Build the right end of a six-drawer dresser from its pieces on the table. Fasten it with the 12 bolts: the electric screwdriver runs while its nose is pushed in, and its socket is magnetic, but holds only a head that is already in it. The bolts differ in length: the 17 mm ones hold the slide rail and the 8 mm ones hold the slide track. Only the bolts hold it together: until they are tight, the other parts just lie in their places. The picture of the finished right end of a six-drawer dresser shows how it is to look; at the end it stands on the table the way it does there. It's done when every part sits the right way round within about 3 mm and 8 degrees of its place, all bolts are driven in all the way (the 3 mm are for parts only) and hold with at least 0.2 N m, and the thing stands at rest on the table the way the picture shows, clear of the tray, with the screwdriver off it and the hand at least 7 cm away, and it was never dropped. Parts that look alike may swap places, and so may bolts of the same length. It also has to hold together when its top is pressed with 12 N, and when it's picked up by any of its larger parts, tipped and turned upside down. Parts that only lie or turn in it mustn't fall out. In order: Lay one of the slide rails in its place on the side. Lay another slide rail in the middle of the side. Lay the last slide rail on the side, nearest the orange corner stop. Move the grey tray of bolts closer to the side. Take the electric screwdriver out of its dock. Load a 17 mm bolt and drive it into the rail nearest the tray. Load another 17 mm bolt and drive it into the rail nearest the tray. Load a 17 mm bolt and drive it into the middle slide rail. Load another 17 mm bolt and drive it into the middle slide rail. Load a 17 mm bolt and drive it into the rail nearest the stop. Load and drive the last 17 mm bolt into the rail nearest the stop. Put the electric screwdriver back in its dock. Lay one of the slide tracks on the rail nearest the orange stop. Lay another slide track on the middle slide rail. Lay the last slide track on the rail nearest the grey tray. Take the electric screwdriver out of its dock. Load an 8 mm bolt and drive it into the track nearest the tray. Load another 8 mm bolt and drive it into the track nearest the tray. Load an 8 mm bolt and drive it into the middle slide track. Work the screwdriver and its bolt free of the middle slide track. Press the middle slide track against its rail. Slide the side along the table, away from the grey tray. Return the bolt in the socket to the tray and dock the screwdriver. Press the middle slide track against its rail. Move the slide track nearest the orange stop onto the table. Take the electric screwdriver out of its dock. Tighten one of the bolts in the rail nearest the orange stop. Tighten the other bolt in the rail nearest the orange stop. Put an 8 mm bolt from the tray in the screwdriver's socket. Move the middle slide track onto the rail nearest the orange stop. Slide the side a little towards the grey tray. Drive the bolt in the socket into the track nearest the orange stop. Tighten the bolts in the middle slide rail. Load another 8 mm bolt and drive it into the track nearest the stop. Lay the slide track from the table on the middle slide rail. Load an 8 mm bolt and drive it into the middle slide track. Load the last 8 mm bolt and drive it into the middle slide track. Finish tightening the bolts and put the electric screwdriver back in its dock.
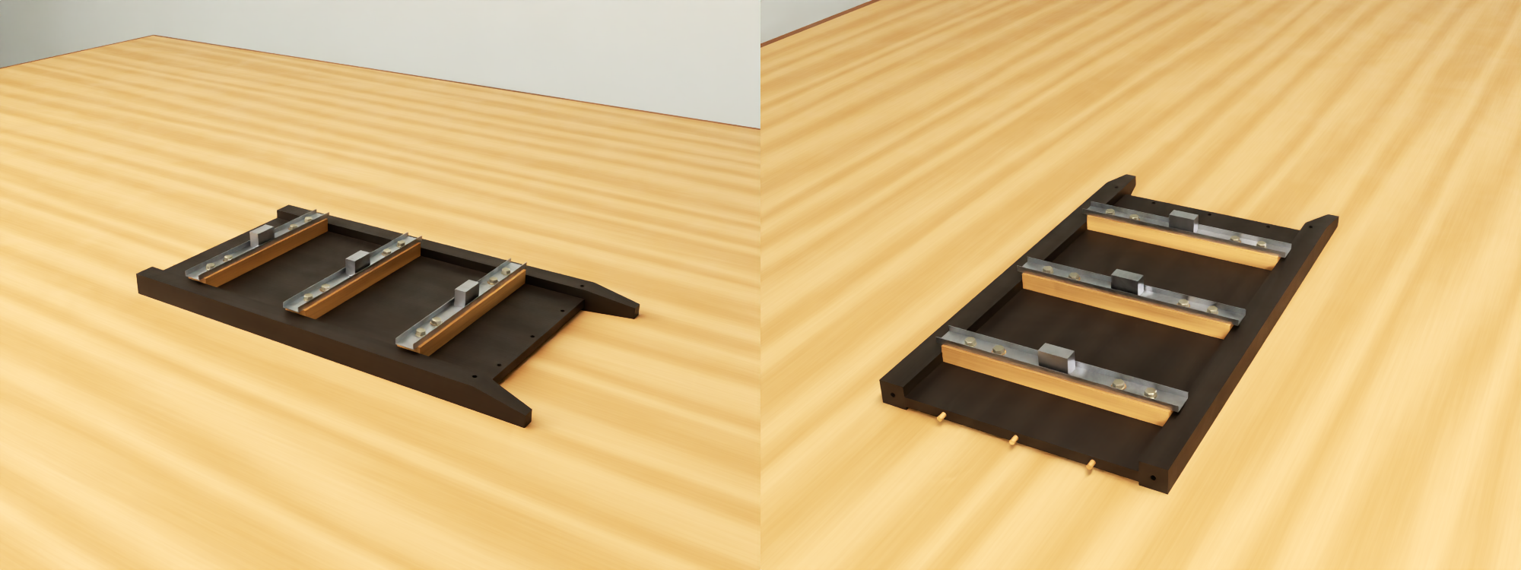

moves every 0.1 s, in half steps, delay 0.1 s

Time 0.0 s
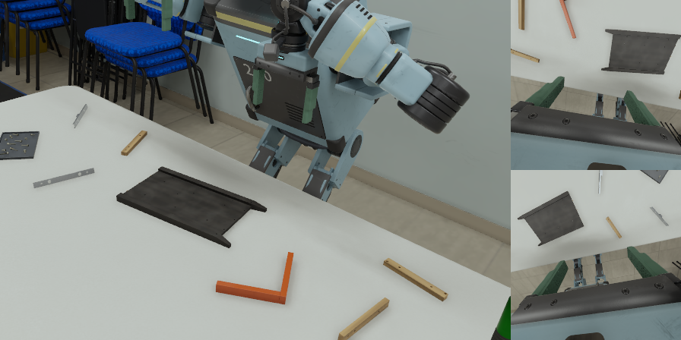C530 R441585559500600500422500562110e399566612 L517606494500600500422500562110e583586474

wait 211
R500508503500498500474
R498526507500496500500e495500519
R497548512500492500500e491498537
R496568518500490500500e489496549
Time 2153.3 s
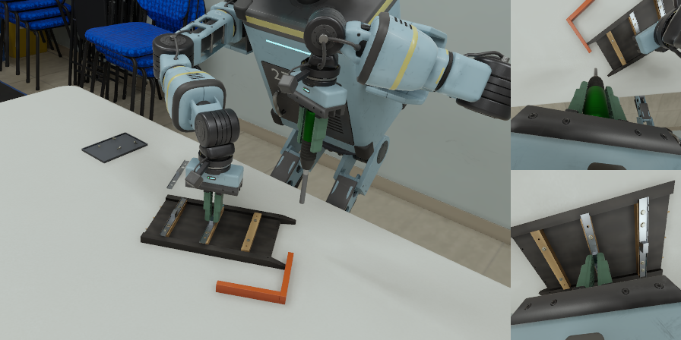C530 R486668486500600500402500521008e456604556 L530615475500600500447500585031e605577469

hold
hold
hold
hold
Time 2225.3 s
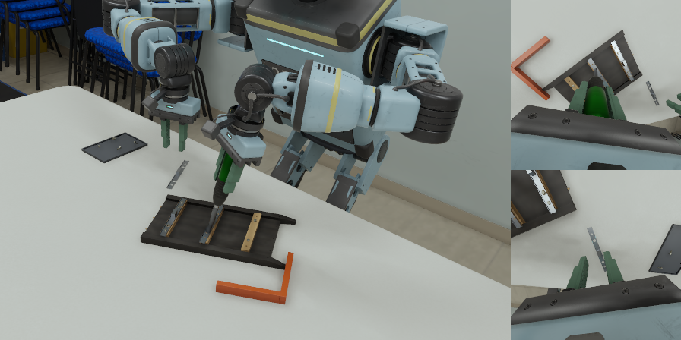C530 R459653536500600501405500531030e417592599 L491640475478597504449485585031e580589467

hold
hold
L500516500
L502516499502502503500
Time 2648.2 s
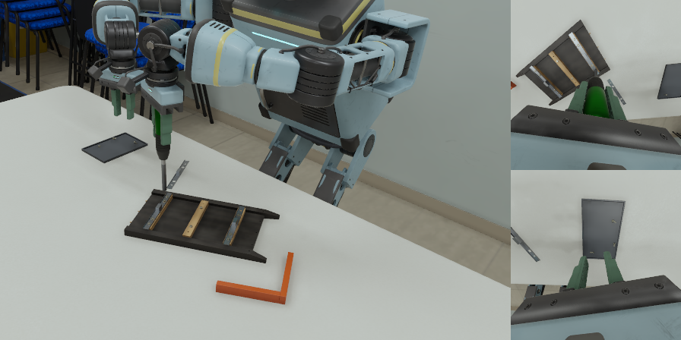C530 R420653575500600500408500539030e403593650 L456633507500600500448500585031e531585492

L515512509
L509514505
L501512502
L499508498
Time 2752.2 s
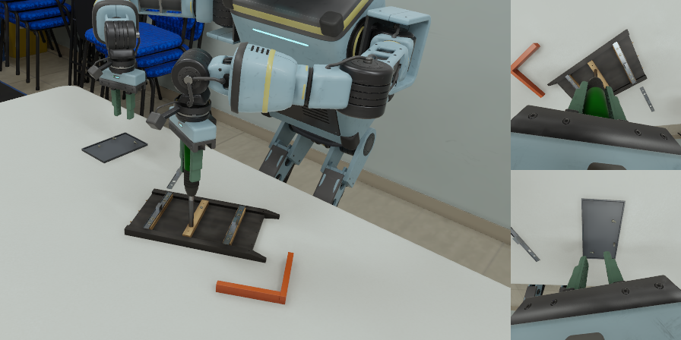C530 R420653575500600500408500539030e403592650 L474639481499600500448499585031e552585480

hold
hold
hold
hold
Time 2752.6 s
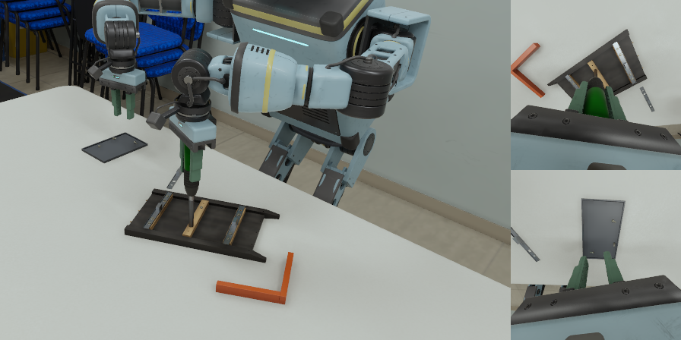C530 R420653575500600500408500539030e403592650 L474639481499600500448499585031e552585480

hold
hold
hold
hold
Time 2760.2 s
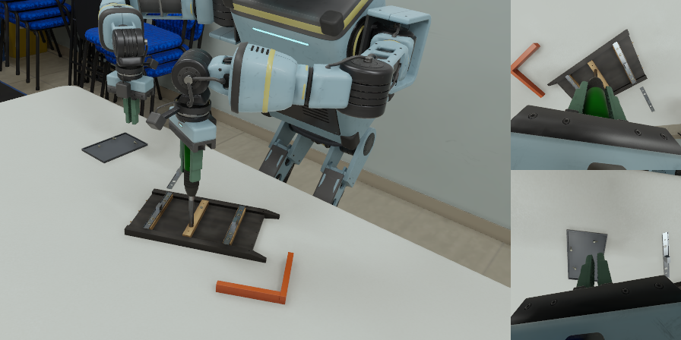C530 R425658577501600501591500458007e403596650 L474639481499600500448499585031e552585480

R506504501500600500500
R507506502500600500500
R506504501500600500500e499500498
R506504501500600500500
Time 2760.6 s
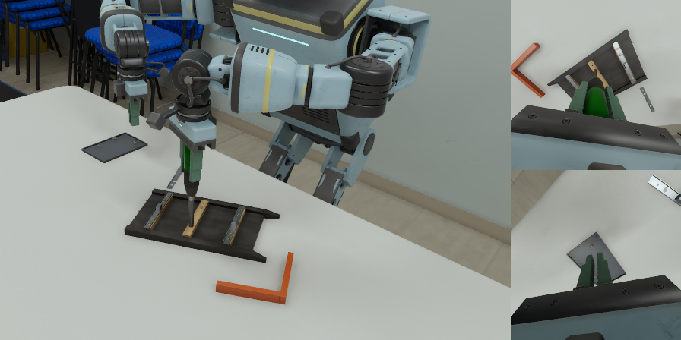C530 R427658577501600500539500408007e403597650 L474639481499600500448499585031e552585480

R504504499500602500500
R504510499500598500500
R507520499500594500500
R504528499500568500500e502508496
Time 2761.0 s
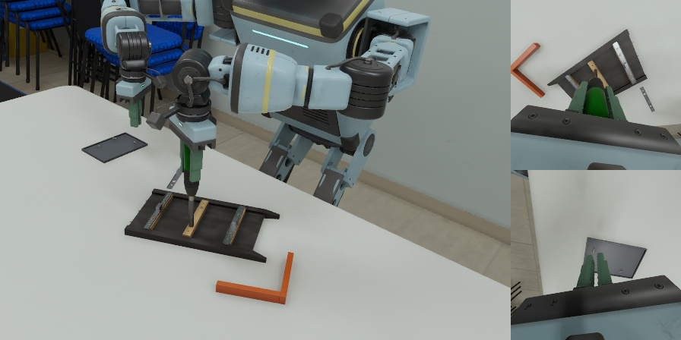C530 R428660577501600500466500406007e403598650 L474639481499600500448499585031e552585480

R502540499500532500500
R500536500502510499500
hold
hold
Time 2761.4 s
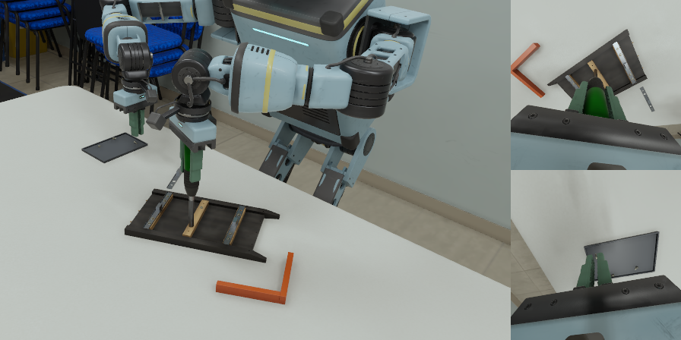C530 R428667577501600500438501422007e404601649 L474639481499600500448499585031e552585480

hold
hold
hold
hold
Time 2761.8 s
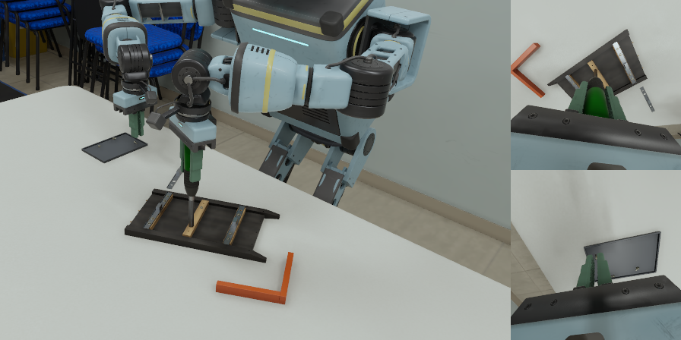C530 R428667577501600500438501422007e404601649 L474639481499600500448499585031e552585480

hold
hold
hold
hold
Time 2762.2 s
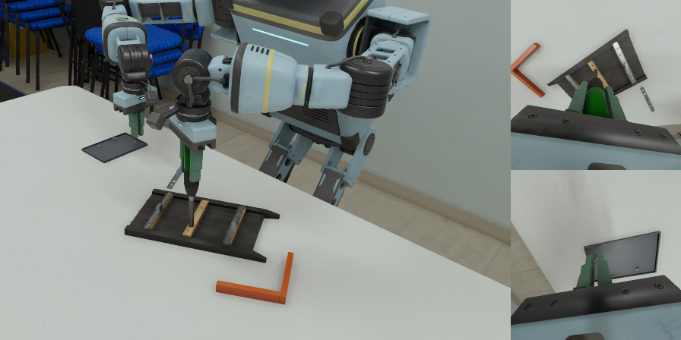C530 R428667577501600500438501422007e404601649 L474639481499600500448499585031e552585480

hold
hold
hold
hold
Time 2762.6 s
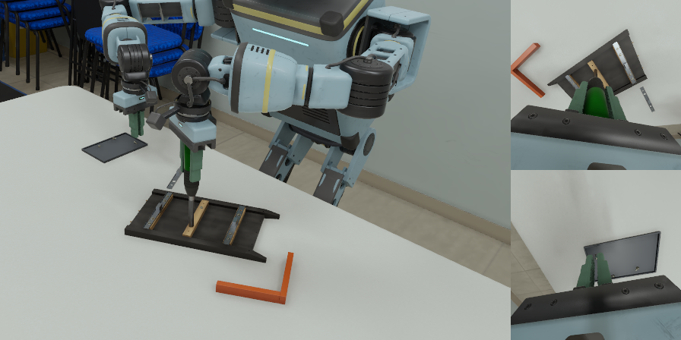C530 R428667577501600500438501422007e404601649 L474639481499600500448499585031e552585480

hold
hold
hold
hold
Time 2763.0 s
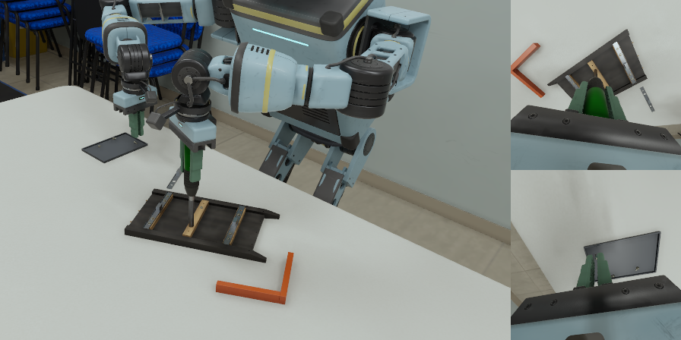C530 R428667577501600500438501422007e404601649 L474639481499600500448499585031e552585480

hold
hold
hold
hold
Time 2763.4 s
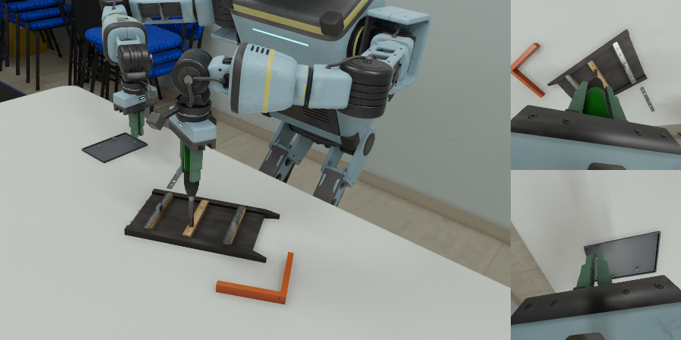C530 R428667577501600500438501422007e404601649 L474639481499600500448499585031e552585480

hold
hold
hold
hold
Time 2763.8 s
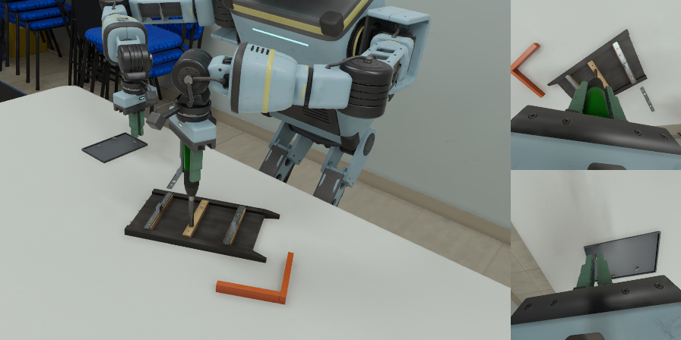C530 R428667577501600500438501422007e404601649 L474639481499600500448499585031e552585480

hold
R500502500
R500506500498494501500
R500510500498490501500
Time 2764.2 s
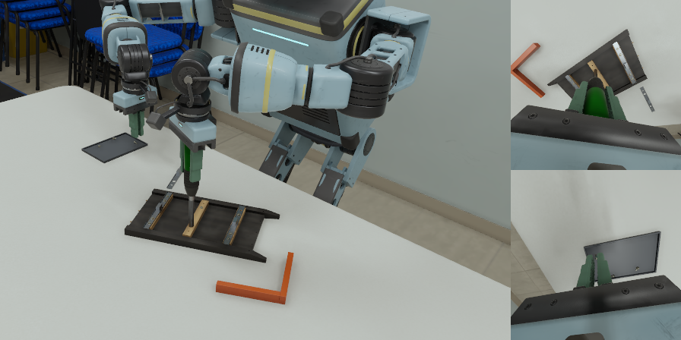C530 R428667577501600500438501422007e404601649 L474639481499600500448499585031e552585480

R501510502500488500500
R501512502
R501512502
R502512503
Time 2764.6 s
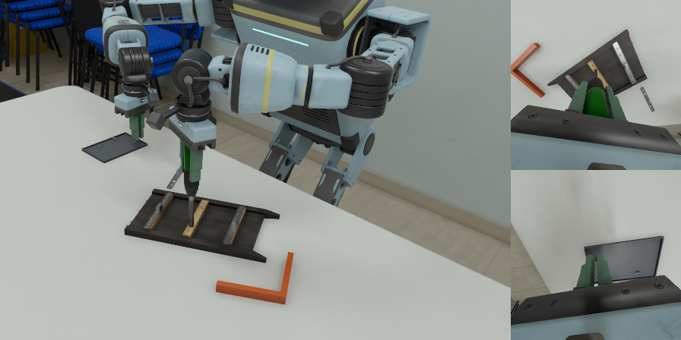C530 R428670578501600500444500417007e404602649 L474639481499600500448499585031e552585480

R501512502
R500512500
R499510498
R500510497
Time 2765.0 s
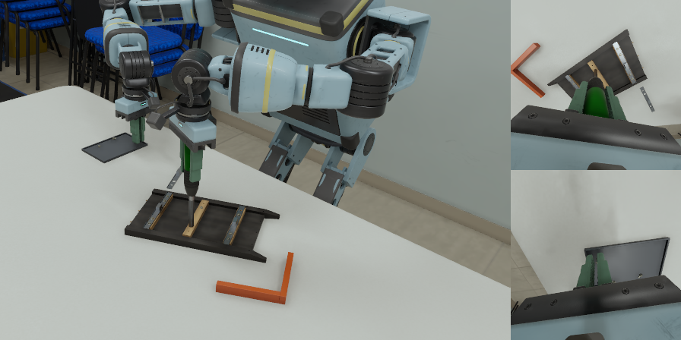C530 R429672578501600500444500417007e404603649 L474639481499600500448499585031e552585480

R502510499
R500508500
R498506501
hold
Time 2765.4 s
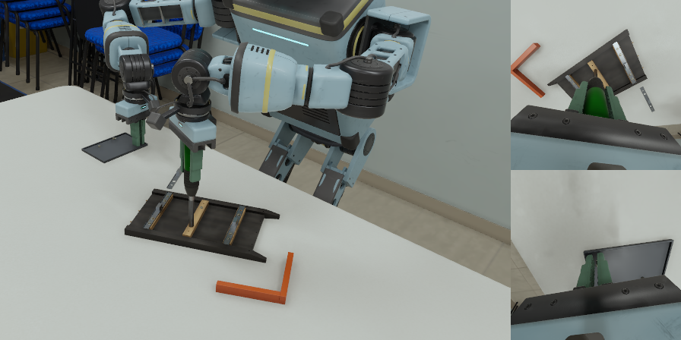C530 R429674578501600500444500417007e404603649 L474639481499600500448499585031e552585480

R500504500
R500506500
R500500500 L500498500500500500500
hold
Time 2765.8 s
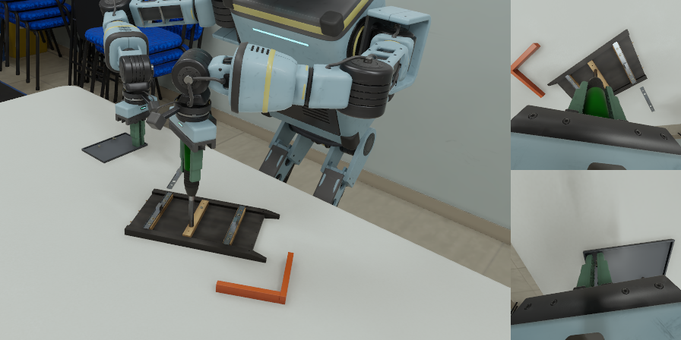C530 R429675578500600500444500417007e404604649 L474639481499600500448499585031e552585480

hold
hold
hold
hold
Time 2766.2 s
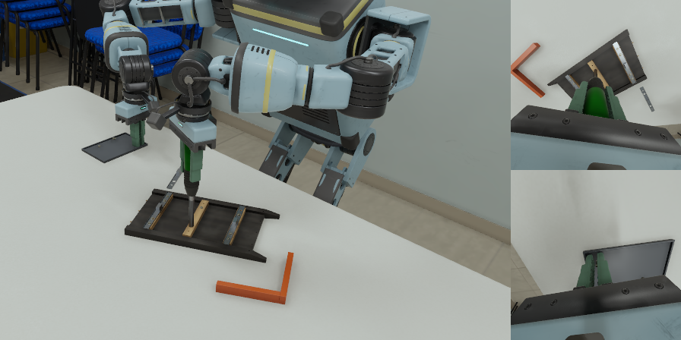C530 R429675578501600500444500417007e404604649 L474639481499600501448499585031e552585480

hold
hold
R500500500500500500493
hold
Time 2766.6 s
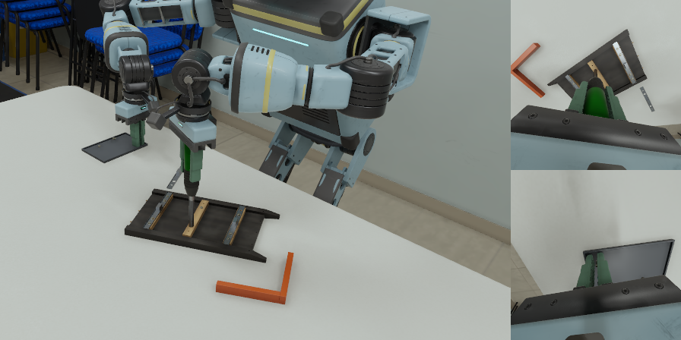C530 R429675578501600500444500417007e404604649 L474639481499600500448499585031e552585480

hold
hold
hold
hold
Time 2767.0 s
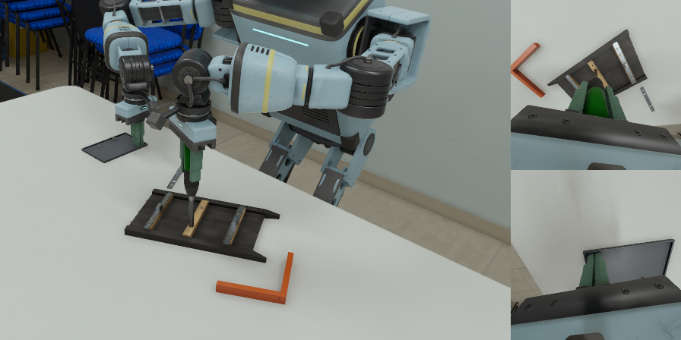C530 R428675578501600500444500417002e404604649 L474639481499600500448499585031e552585480

R500498500
R500492500
R500486500
R500482497
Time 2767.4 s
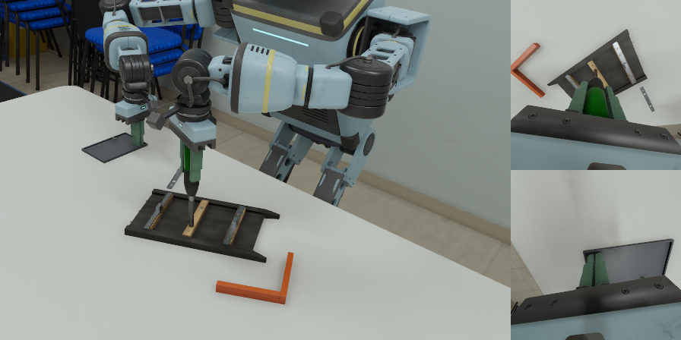C530 R428674578501600500444500417002e404603649 L474639481499600500448499585031e552585480

R500482497
R502484499
R500490500
R500496500
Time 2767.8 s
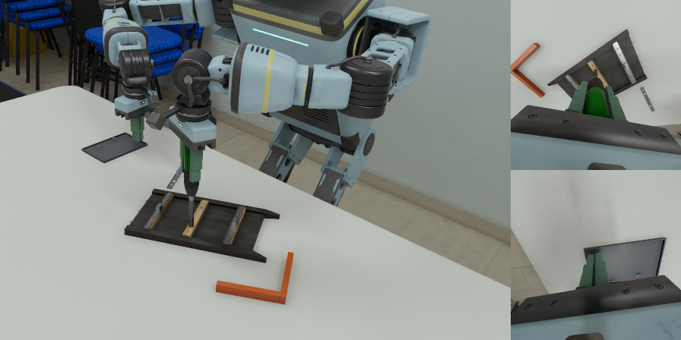C530 R429670577501600500444500417002e404602649 L474639481499600500448499585031e552585480

hold
hold
hold
hold
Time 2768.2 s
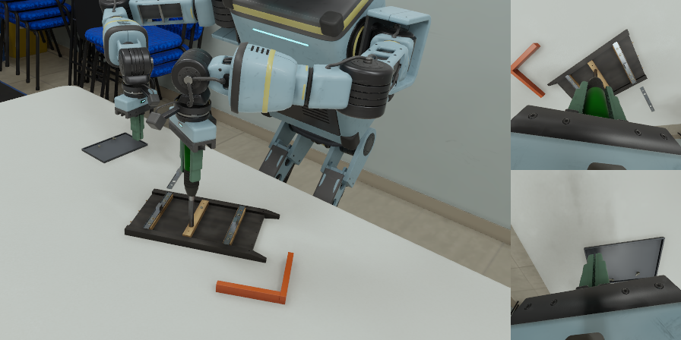C530 R429670577501600500444500417002e404602649 L474639481499600500448499585031e552585480

hold
hold
hold
hold
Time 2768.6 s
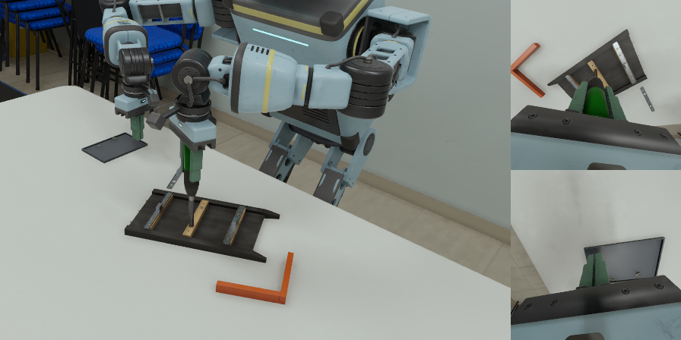C530 R429670577501600500444500417002e404602649 L474639481499600500448499585031e552585480

hold
hold
hold
hold
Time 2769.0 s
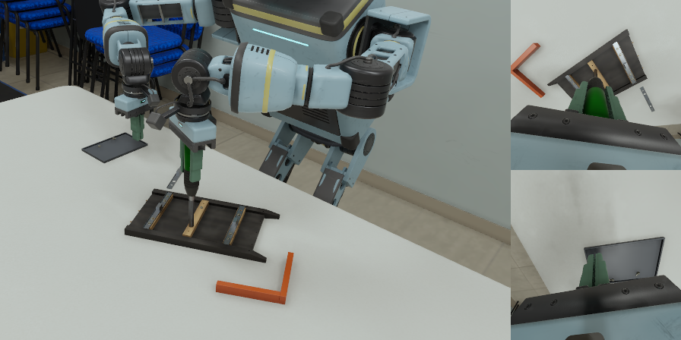C530 R429670577501600500444500417002e404602649 L474639481499600500448499585031e552585480

hold
hold
hold
hold
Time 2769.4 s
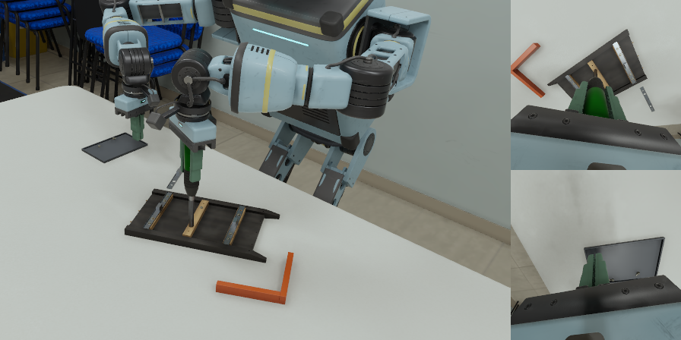C530 R429670577501600500444500417002e404602649 L474639481499600500448499585031e552585480

hold
hold
hold
hold
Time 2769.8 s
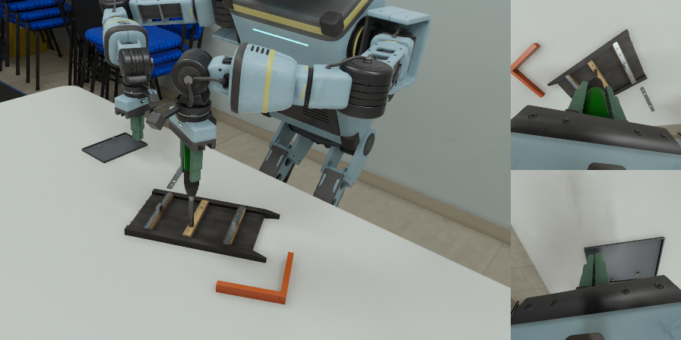C530 R429670577501600500444500417002e404602649 L474639481499600500448499585031e552585480

R500492500
R499472498
R505456494496488495500 L500498503497500500500
R518450484487458487500 L500500510490500503500
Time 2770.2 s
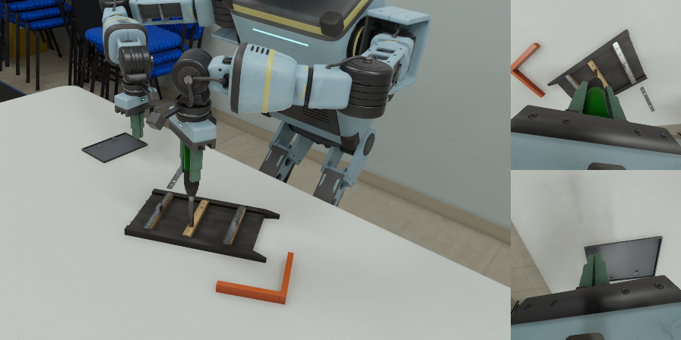C530 R428667577501600500444500417002e404601650 L474639481499600500448499585031e552585480

R529452475477432480500 L503500520481500505500
R535462470467420477500 L507502528474500505500
R538472468460416481500e504492525 L509506534471500508500
R537476466455416484500 L509508534471500508500
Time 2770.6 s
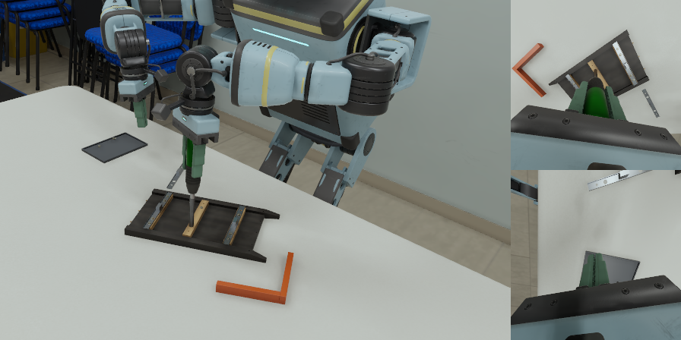C530 R434657572516598488483491402002e404599653 L475639485497599487448509585031e552583479

R539474465449416487500 L507510532469500506500
R537474466444420490500 L507512532469500506500
R537474469439424497500 L508510529472500507500
R538476471437428501500 L506506521481500505500
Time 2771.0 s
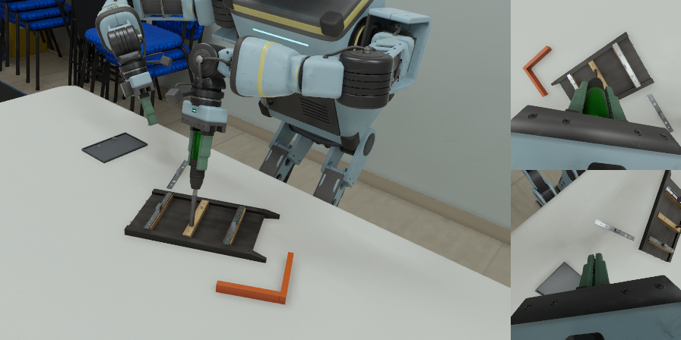C530 R442652565539587470538455419002e405599657 L476640492491593464447526580031e551581480

R538478471434432503500 L504502512488500501500e489490506
R537482469432438504500e505516506 L502494506493500501500
R536486472429444507500 L501488502
R538488468426450509500 L500482497502500499500
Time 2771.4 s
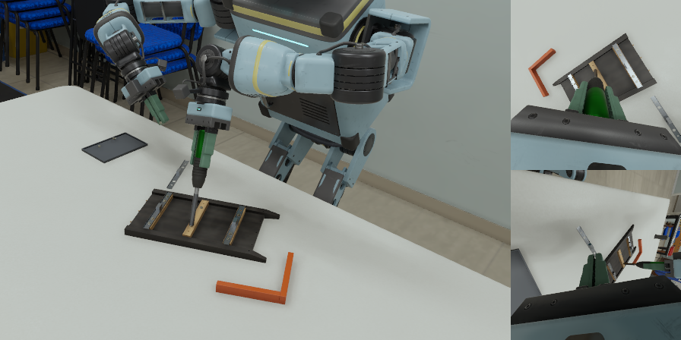C530 R450647559557570456567430475002e406603659 L477641496489588455446533578031e549579482

R541492465426454512500 L500484497504500499500
R543492464423458515500 L499474506506500498500
R545494463421462516500 L500472520510500497500
R546498462417468517500e514566479 L501462537515500496500
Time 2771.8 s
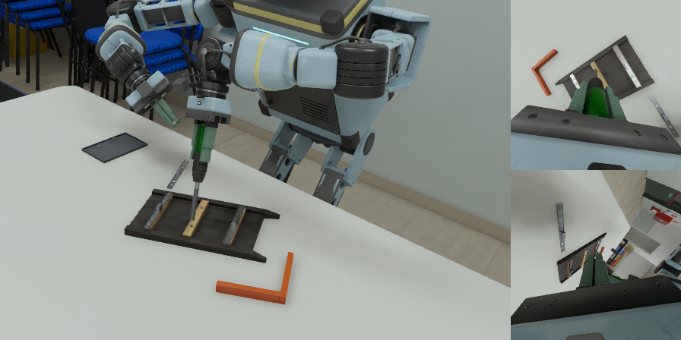C530 R459645551570547446570440538002e408611657 L477637496490590457446532578031e549577482

R551500458414474519500 L499448551519500495500
R549500462427482517500 L500436561524500494500
R538500468453490511500 L500430568528500493500
R529502472475496507500 L500432568529500492500
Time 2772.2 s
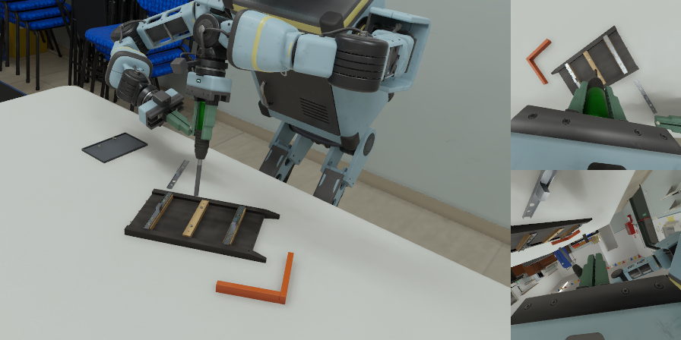C530 R469644543577522440564483575002e412627651 L477627506493595470447522582031e548574483

R527502476484498505500 L499432567528500493500e482474516
R527504479487498503500 L500434568528500493500
R527504479490498503500 L500436571525500493500
R524504479 L499456564519500495500
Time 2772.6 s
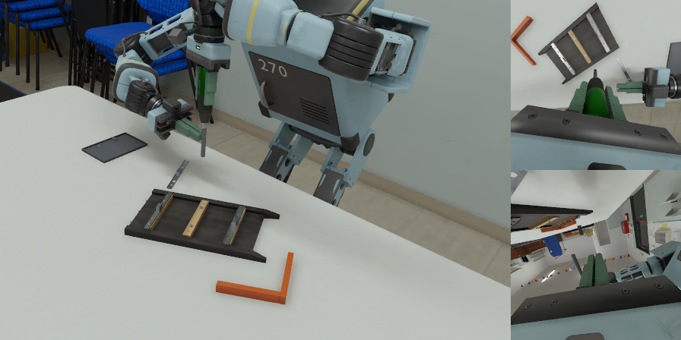C530 R476645537578515439562497578002e415634646 L477612520498600491448507585031e544569486

R524504482 L501486550510500497500
R517504486500500500500 L503502533
hold
hold
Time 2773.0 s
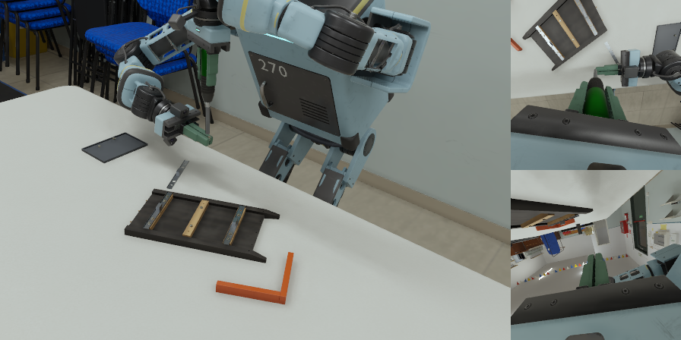C530 R480646533578514439562500579002e416636641 L477608531501600500448501585031e540568489

hold
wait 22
L501500502
L504504505
L506508505
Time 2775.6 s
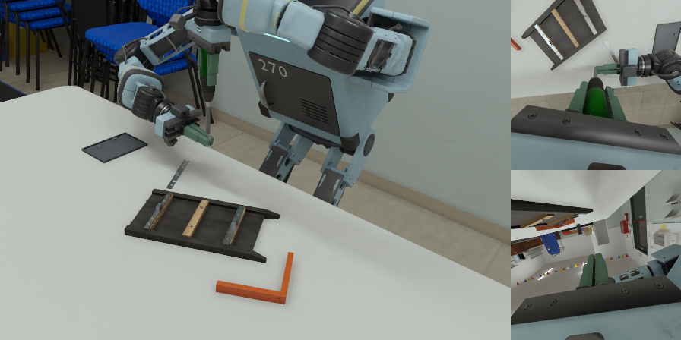C530 R480646533578514439562500579002e416636641 L478608532500600500448501585031e540568489

L506508505
L505506504
hold
hold
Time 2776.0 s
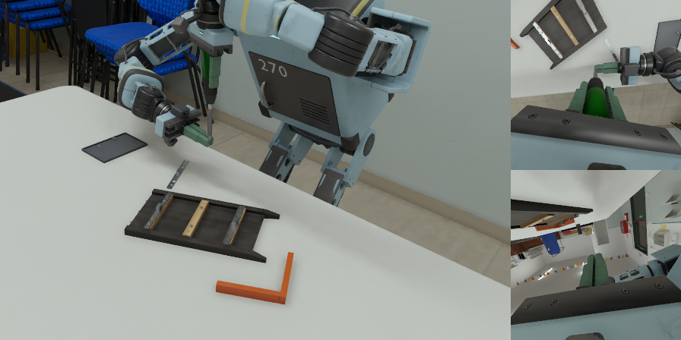C530 R481646533578514439562500579002e416636641 L479609533500600500448501585031e540568489

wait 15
L500500500
L500502500
L498504501
L498506501
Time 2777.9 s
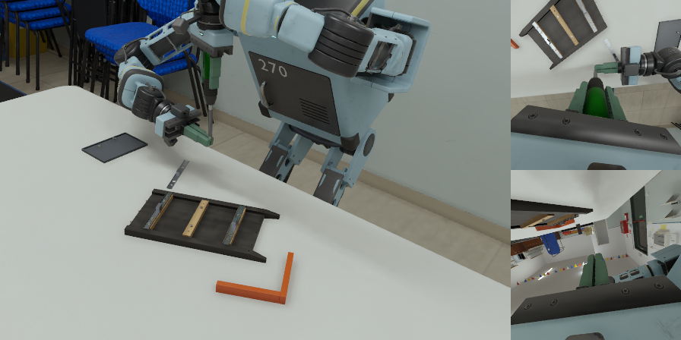C530 R480646533578514439562500579002e416636641 L479610533500600500448501585031e540569488

L501506502
L503508500
L502508499
L499510498
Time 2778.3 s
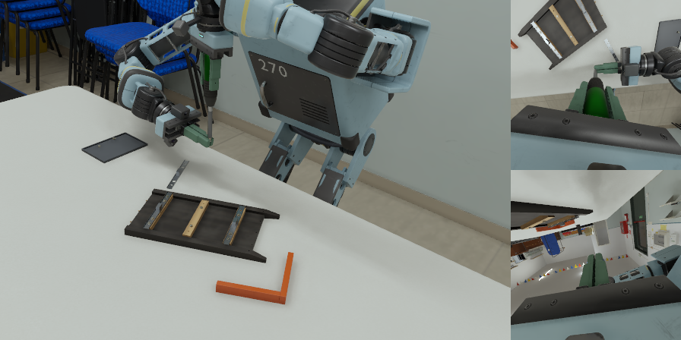C530 R481647533578515439562499579002e416636641 L479611533500600500448500585031e540569488

R500494500 L499510498
L500510500
hold
hold
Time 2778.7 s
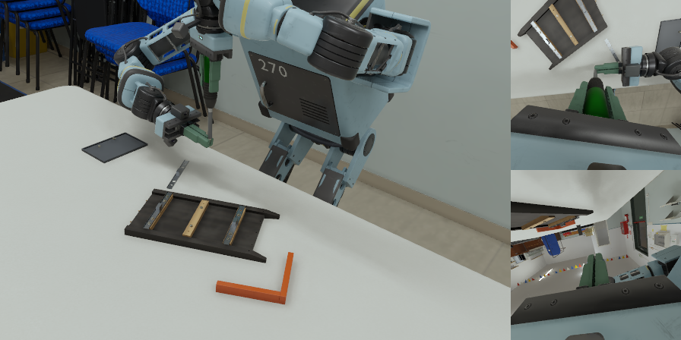C530 R480646533578515439562499579002e416636641 L479612533501600500448501585031e540570488

L500504500
L500500500
L500496500
L500492500
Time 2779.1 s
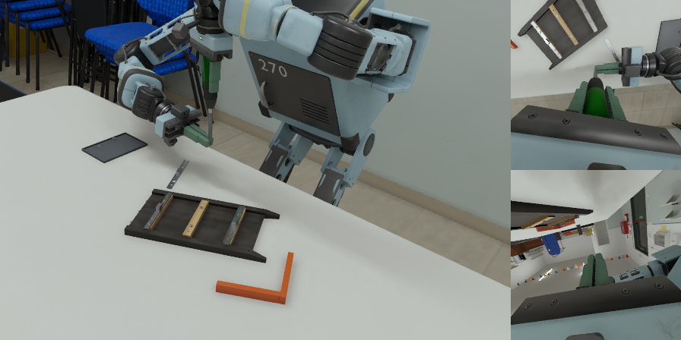C530 R480646533578515439562499578002e416636641 L479612533501600499448501585031e540570488

L498494501
hold
hold
hold
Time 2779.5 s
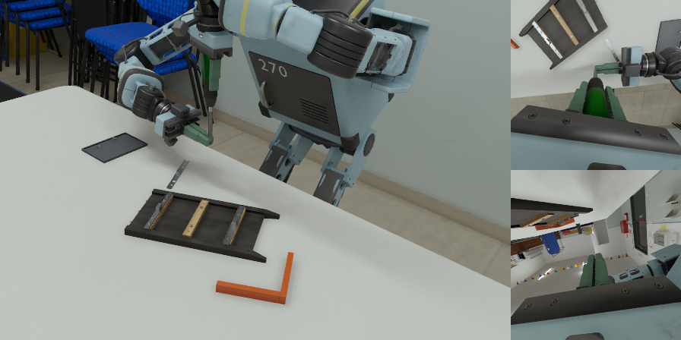C530 R480646533578514439562500579002e416636641 L479611533501600499448501585031e540569489

hold
hold
hold
hold
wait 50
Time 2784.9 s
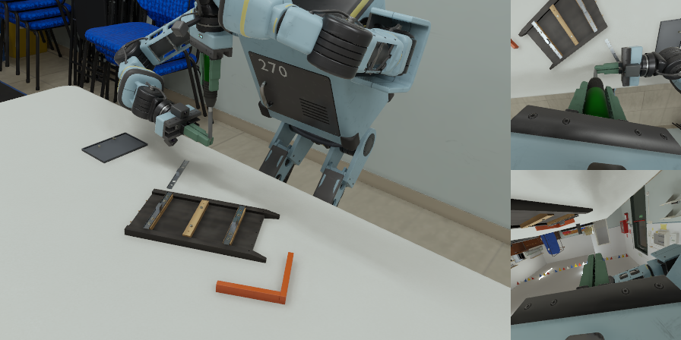C530 R480646533578514439562499579001e416636641 L479611533501600499448501585031e540569489

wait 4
R502502499500500500515
R502502499500500500508
hold
hold
hold
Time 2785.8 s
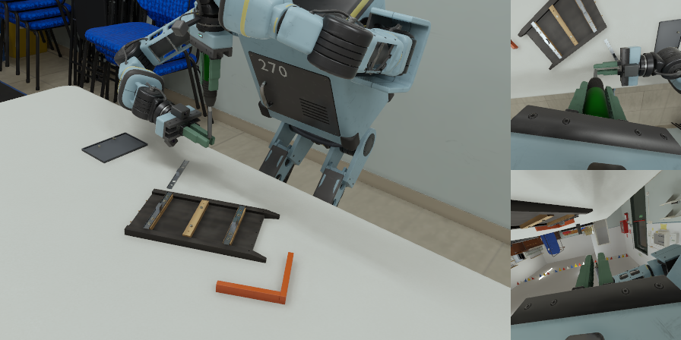C530 R481646533578514439562499579008e416637641 L479611533500600500448500585031e540569488

hold
R492496506
R479490516
R463486531498498507540
R446484545493496521540
